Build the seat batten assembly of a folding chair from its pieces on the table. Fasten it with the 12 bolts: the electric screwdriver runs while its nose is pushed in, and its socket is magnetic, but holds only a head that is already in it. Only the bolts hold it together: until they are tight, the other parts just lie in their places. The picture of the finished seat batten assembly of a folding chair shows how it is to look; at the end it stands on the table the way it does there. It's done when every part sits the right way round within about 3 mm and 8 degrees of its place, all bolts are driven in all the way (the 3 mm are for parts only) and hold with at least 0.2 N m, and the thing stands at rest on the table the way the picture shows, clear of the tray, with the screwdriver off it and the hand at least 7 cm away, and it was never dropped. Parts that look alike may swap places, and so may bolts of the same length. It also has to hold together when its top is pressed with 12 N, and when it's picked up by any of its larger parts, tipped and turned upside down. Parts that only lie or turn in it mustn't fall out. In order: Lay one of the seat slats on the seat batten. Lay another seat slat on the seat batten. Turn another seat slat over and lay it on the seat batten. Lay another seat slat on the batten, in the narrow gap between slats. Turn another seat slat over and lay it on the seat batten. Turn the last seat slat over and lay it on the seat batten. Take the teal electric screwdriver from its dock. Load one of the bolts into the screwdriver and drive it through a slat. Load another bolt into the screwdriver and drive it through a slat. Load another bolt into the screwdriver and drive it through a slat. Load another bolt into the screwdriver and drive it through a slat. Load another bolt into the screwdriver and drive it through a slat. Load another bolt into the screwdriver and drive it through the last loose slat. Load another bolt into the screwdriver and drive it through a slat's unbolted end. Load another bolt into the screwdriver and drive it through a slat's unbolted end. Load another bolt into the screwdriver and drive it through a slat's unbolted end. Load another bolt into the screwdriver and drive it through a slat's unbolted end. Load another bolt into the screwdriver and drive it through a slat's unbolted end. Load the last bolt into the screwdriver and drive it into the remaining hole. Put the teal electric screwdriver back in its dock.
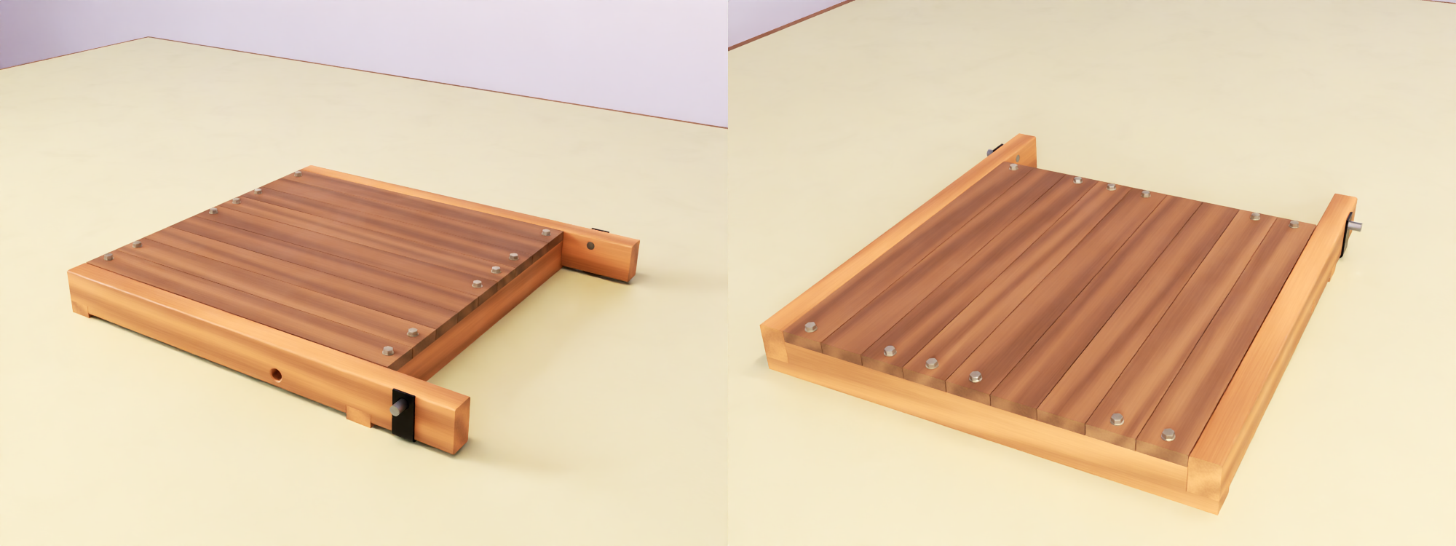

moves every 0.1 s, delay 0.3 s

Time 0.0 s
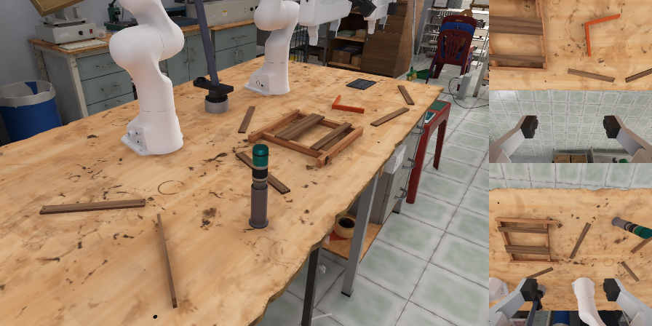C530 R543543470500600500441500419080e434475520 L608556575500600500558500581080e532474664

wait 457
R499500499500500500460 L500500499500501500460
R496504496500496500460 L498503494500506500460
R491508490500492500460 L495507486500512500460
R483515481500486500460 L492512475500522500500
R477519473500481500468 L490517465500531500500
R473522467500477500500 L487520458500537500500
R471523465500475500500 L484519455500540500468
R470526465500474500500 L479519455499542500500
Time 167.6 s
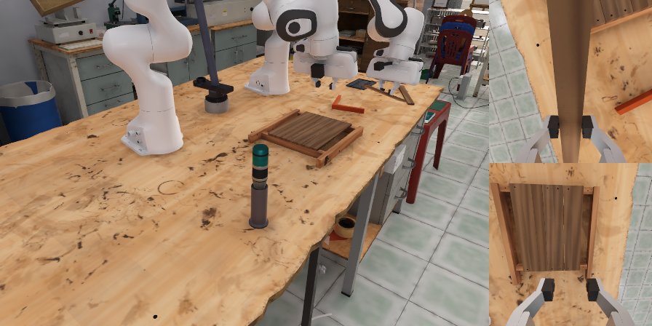C530 R560587526518598513579494439039e452480509 L623608568470590467444511582026e561488634

R516449500504500491500 L466467468479508516500
R521455499506499487500 L467468468480508516500
R525467497509498484500 L467469469480508516500
R527482494511497480500 L466470470480508516500
R524494491511498478500 L466470470480508516500
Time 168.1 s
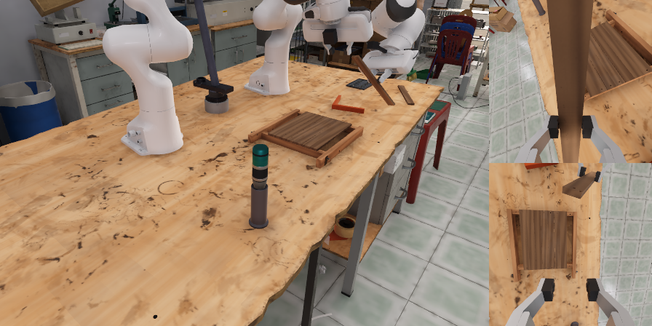C530 R568561525531593519578487439039e442477533 L605591551443562446451527583026e560486638

R517500489511498478500 L466472469480508516500
R510501487512498478500 L467472469480508516500
R503500483512498478500 L469472472481507516500
R497500483512498478500 L472475475484506513500
R490500483512498477500 L476483478490503508500
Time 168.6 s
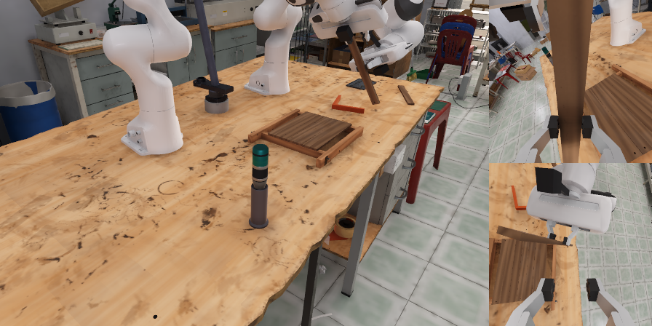C530 R579553522560571537573470439039e444476526 L587576535423524441453542578026e563488636

R483506483512498478500 L480492483495502505500
R477517482511498479500 L486497488
R474530484510497480500 L492501493
R474539486509498483500
R478542491508498486500 L500501499
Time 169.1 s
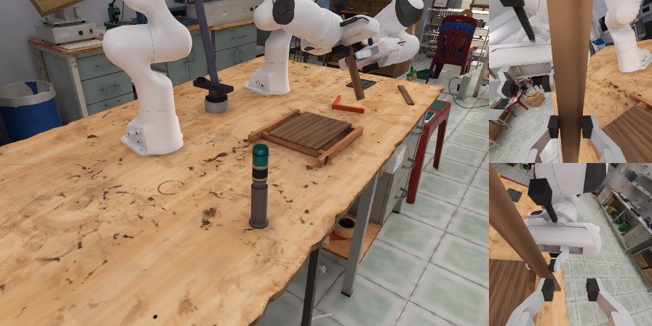C530 R575555513579534550561456434039e443476524 L575566524417500445452550572026e565492631

R484541497508498487500e517515441
R493533503507498490500
R506517510504498495500
R515505513
R514501511
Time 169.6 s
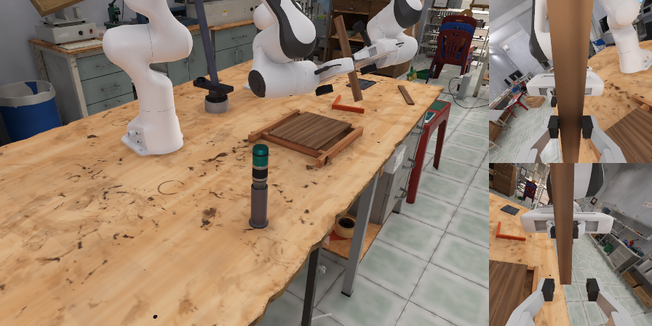C530 R564575508583503555549450429039e449480505 L573567522417500444451549572026e565492630

R508501506
hold
R500500501500500500500
hold
hold
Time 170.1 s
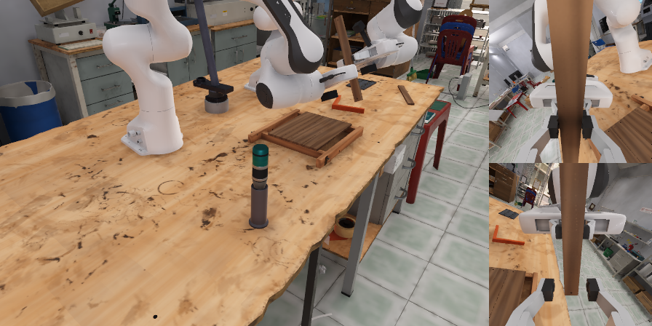C530 R570577513583500556549450429039e454484495 L573567522417500444451549572026e565493630

hold
hold
R500500500
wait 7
R503500501
R508500504
R513499507
R516498509
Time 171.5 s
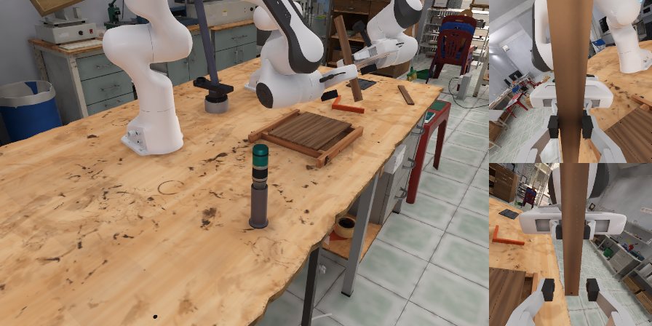C530 R569577513583500556549450429039e454484495 L573567522417500444451549572026e565493630

R514498509501500501500
R510500507
R505500504
hold
hold
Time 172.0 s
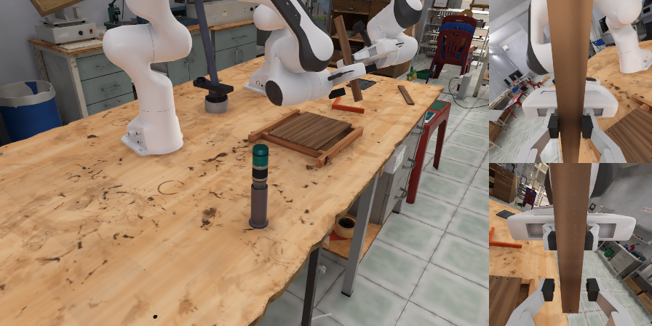C530 R576577517582500557549451428039e457486493 L573567522417500444452549572026e565493630

R500500499
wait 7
R500500500500500500496
hold
hold
hold
R500500500500500500496
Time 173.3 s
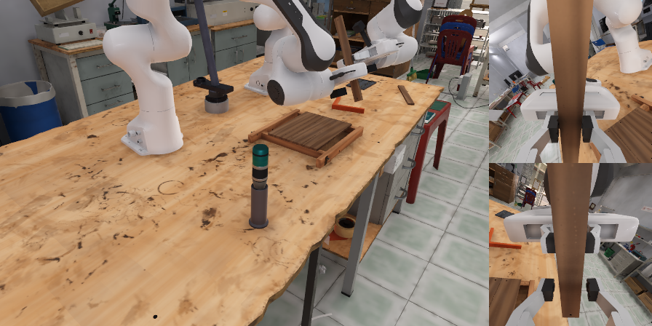C530 R577577517582500557549451428039e458487493 L573567522417500444451549572026e565493630

hold
R500500500500500500496
hold
R500500500500500500496
hold
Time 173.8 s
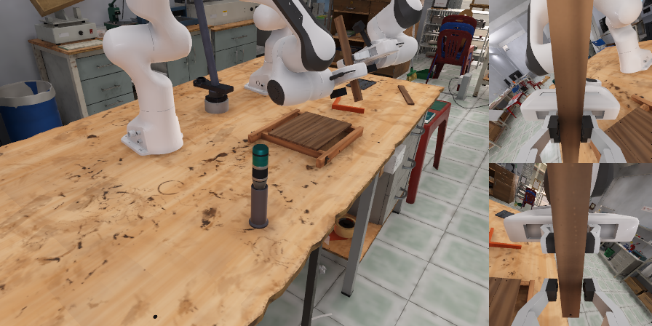C530 R577577517582500557549451428027e458487493 L573567522417500444451549572026e565493630

hold
R500500500500500500506
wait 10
L500500500500500500514
L500500500500500500512
hold
hold
hold
hold
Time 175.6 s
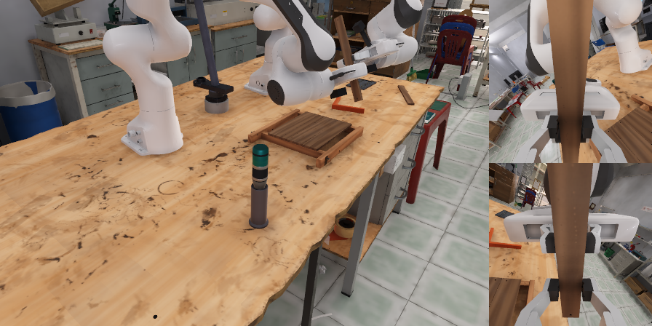C530 R577577517582500557549451428026e458487493 L573567522417500444451549572035e565493630

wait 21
R499500499 L501500501
R493500495 L506499505
R487500491499500501500 L515499511e500499502
R483503492496501507500 L527501520501499499500
R483506497493502514500 L534504527503498499500
R485509503490502519500 L538509532508495498500
R487511507488502522500 L537514534512492496500
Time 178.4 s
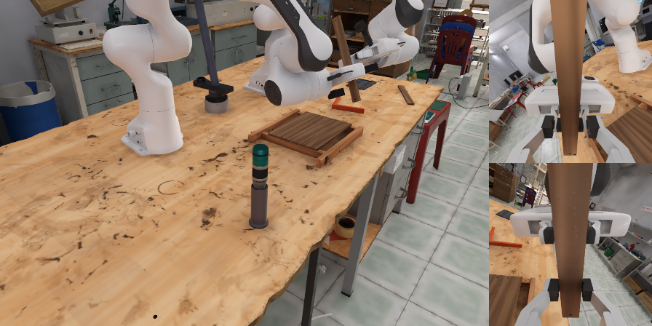C530 R574577515583501556549451428026e456486494 L576567524417500444451549572038e565492630

R487513511487503524500 L536517535515490494500
R485514513487503524500 L535519536517490494500
R482515515487503524500 L534519538517490494500
R479517517487503524500 L535519540517489494500
R475520520487503524500 L536520540517489494500
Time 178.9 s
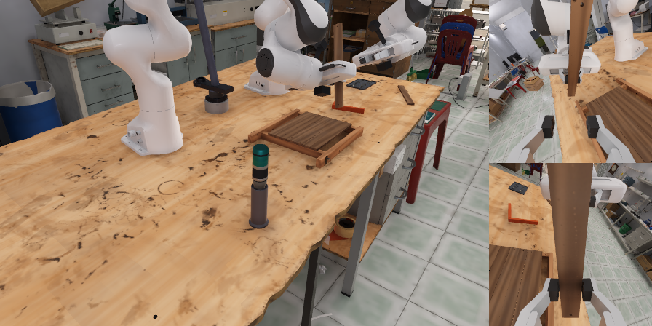C530 R566582517578537550562458434026e450479510 L595572541424514436446540574038e566489637

R472522521488503523500 L535520539517490494500
R474520521489502520500 L530519535515491494500
R477518520490502518500 L526515530513492495500
R478518520490501516500 L523514527513492496500
R478518521491501515500 L523514527512493496500
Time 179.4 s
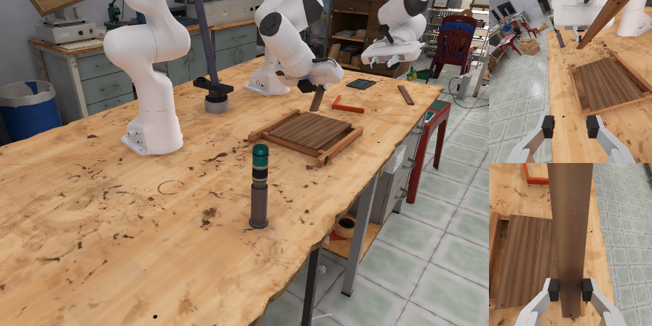C530 R554591525556575535574473438026e448477521 L613582561439540432435524572038e564485644

R477517521492501514500 L522514527511493495500
R476517520493502514500 L522514528511493495500
R474519521493502515500 L524512529512493495500
R471523521493501516500 L525513529513492496500
R472527521493501515500 L528514532514491495500
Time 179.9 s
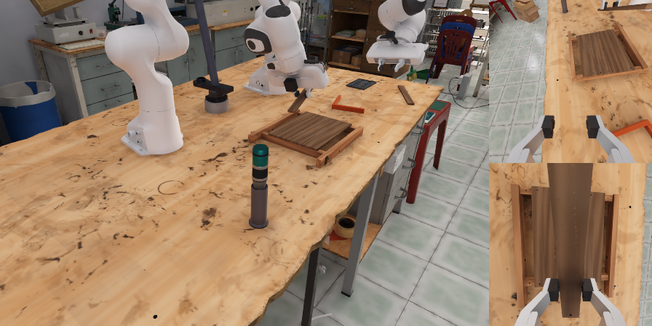C530 R542601535532593519578486439026e447477525 L625590577452559435426513566038e564484647

R475533522494501513500 L531516535516490495500
R481536518495501510500 L535517539517490494500
R490535509498500506500 L537518539517490494500
R497529502 L538518540517489494500
R500521500 L536518541518489494500
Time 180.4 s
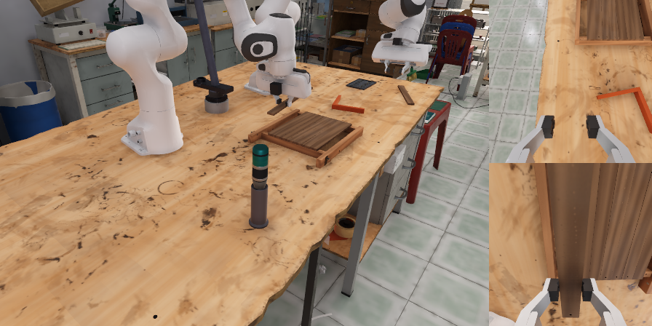C530 R528613546507600505578498437026e452478522 L639597594467577445417505556038e565485648

R499513500 L534518542518489493500
L534518541517489493500e511512487
R500501500 L534519541517489494500
L535519540518489494500
L534521538517490494500
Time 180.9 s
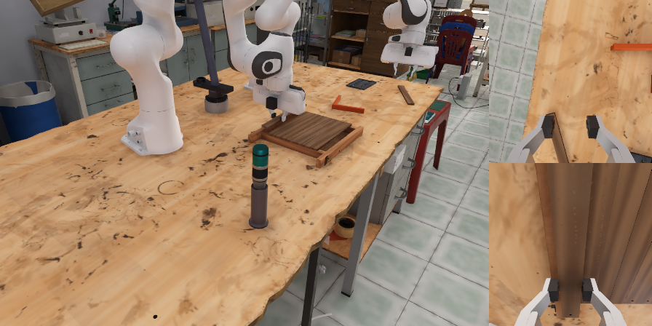C530 R525627548502600504578501437026e466485516 L658606615484593467408498540038e571488646

L531524534515491494500
L524527527512493496500
L514528515507496497500
L505526505
L500520501501500499500
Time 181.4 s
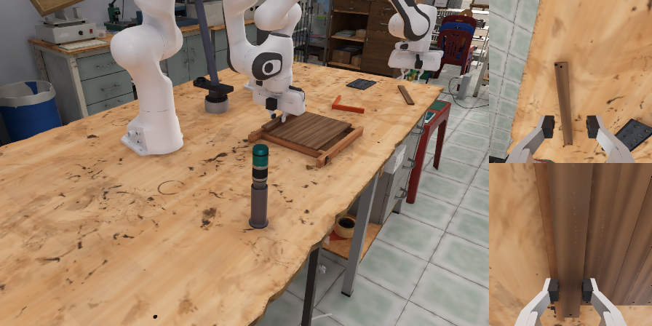C530 R525627548502600504578501437026e466485516 L675617636497600494402498521038e580498638

L499512500
hold
hold
hold
hold
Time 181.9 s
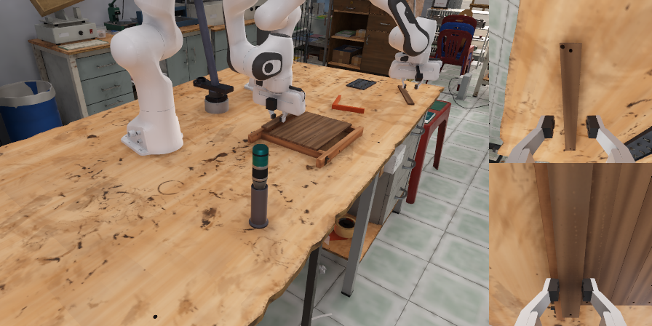C530 R525627548502600504578501437026e466485516 L679628640500600501402499518038e586506634

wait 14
R500500500501500501500
R500501500503500502500
R500501500504500503500
R500501500504500503500
R500500500503499503500
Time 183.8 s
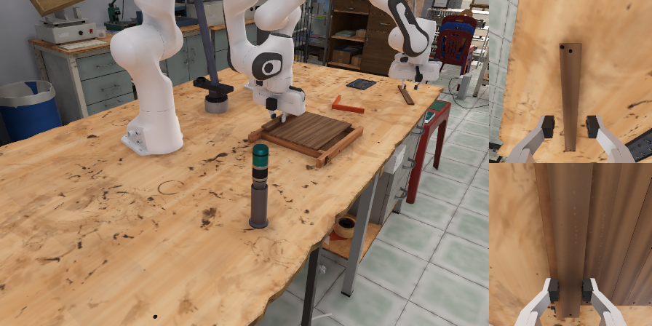C530 R525627548501600505578502437026e466485515 L679628640500600501402500518038e586506634

R500501499503499503500
R500501499504500503500
R500501499504500503500
R500501500505500504500
R500502501504500504500
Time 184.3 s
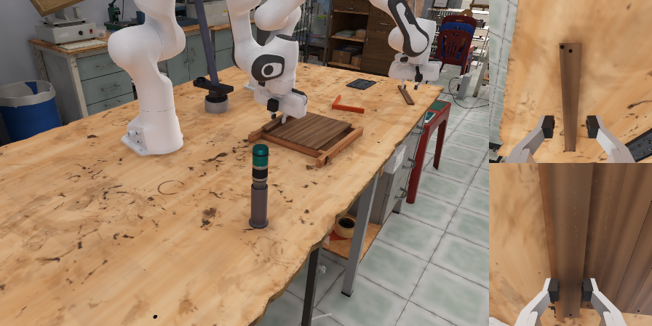C530 R525628548495599511578510439026e467487511 L679628640500600501402500518038e586506634

R500503500
R500504500500500500500
R500503499499500498500
R500501499498500497500
R500500499497500496500
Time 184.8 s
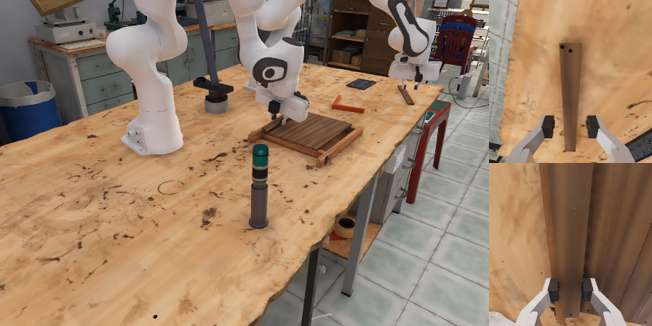C530 R525629548490598517577518439026e469489505 L679628640500600501402500518038e586506634

R500501500497500496500
R500501500497501496500
R500501500497501496500
R500500500497500496500
R500501500497500496500
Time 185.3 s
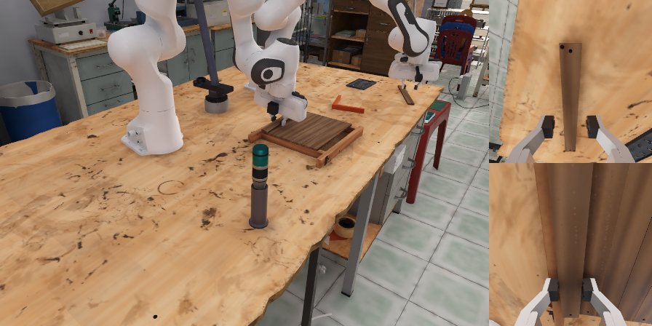C530 R525630548496599513578511439026e469488508 L679628640500600501402500518038e586506634

R501500500497500496500
R501501500497500497500
R500501501497500499500
R500502501498500501500
R500502501498500501500
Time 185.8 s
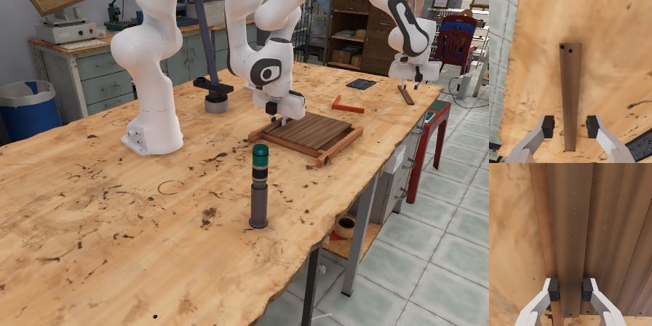C530 R526630548503600507578502438026e469487514 L679628640500600501402500518038e586506634

R500502501498500501500
hold
hold
hold
hold
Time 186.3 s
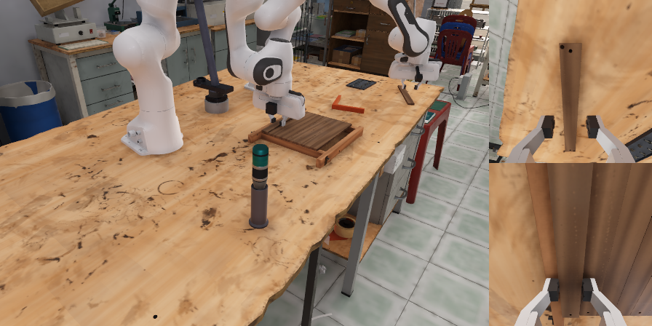C530 R526631548502600503578500437026e470487517 L679628640500600501402500518038e586506634

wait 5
R500500500500500500515
R500500500500500500507
hold
R500500500500500500496
R500500500500500500497
hold
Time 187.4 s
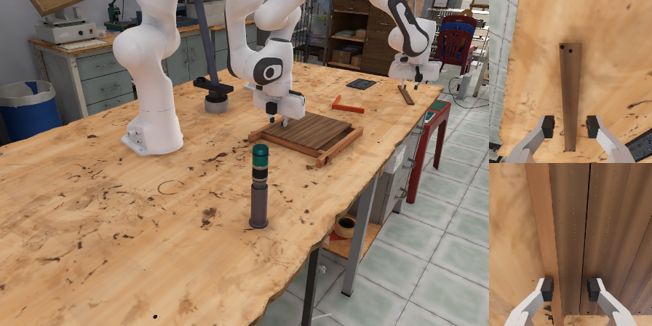C530 R526631548502600503578500437041e470487517 L679628640500600501402500518038e586506634

hold
hold
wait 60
L501501502
L502504508
L503508516
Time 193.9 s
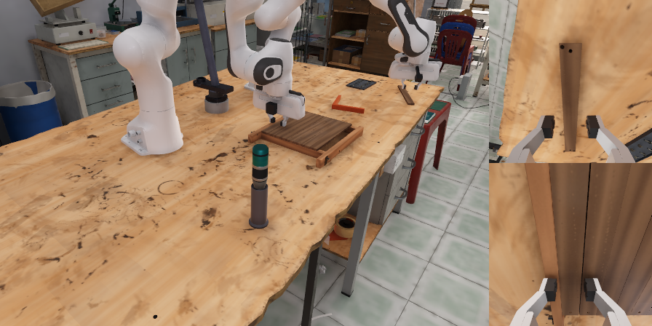C530 R526631548502600503578500437033e470487517 L679628640500600501402500518038e586506634

L503513523
L503517525
L503518521
L503516513
L501513506
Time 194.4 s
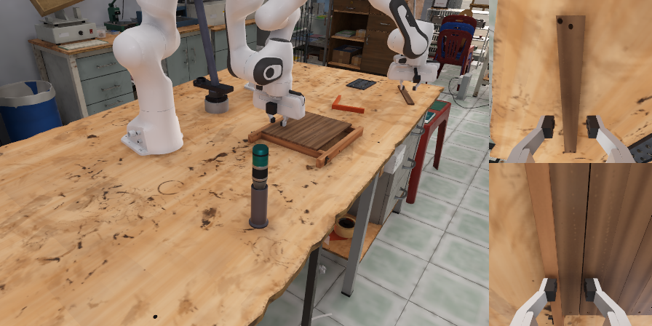C530 R526631548502600503578500437033e470487517 L680632647500600501402499518038e588508636

L500510501
hold
hold
hold
L500500500
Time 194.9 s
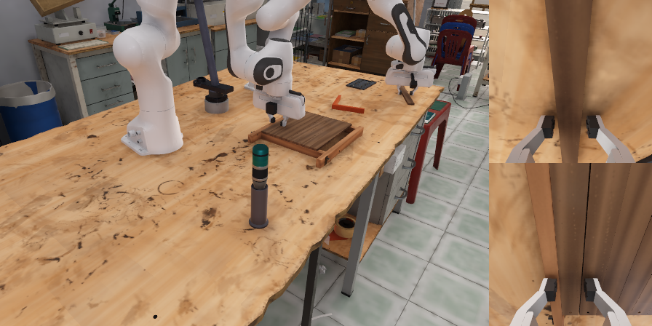C530 R526631548502600503578500437033e470487517 L681639651500600500402499518038e593512638

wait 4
L500500500500500500496
hold
hold
L500500500500500500496
hold
L500500500500500500496
